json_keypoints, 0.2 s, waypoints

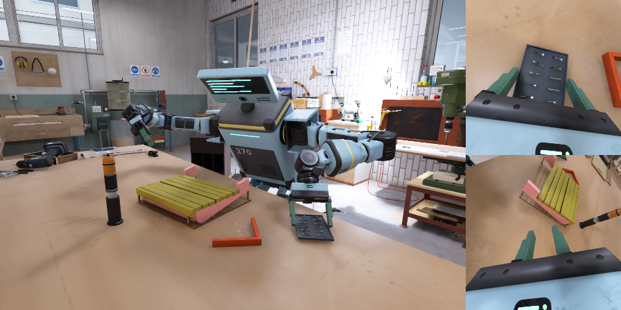R 505 -318 948, 12 78 -61, 69 37 62, 34. L 517 469 783, 61 36 -71, 51 -86 0, 96. Base. Camera 1240 719 1153, -78 -59 -22, -60 80 0
{"right": {"points": [490.4, -412.3, 1020.9, 486.0, -328.6, 930.8, 523.8, -308.3, 964.3]}, "left": {"points": [444.0, 426.1, 867.9, 546.4, 419.6, 783.0, 487.5, 519.2, 783.1]}, "base": [0.0, 0.0, 0.000]}

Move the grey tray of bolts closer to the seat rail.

{"right": {"points": [489.9, -412.8, 1020.9, 485.6, -329.1, 930.8, 523.4, -308.8, 964.4]}, "left": {"points": [443.3, 422.2, 863.4, 543.6, 420.2, 778.9, 489.7, 511.2, 779.0]}, "base": [0.0, 0.3, 0.000]}
